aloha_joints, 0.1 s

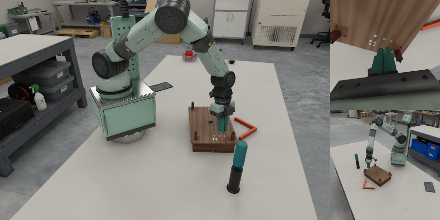R joints -28 50 30 108 -59 34 98, 330 333 117, 15 1 -99, -2 100 1, 5. Camera 920 -245 697, -76 39 -52, 46 89 -2
[-0.488, 0.875, 0.526, 1.879, -1.025, 0.597, 1.707, 0.06]

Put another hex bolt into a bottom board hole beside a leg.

[-0.523, 0.899, 0.461, 1.874, -1.081, 0.551, 1.773, 0.00]
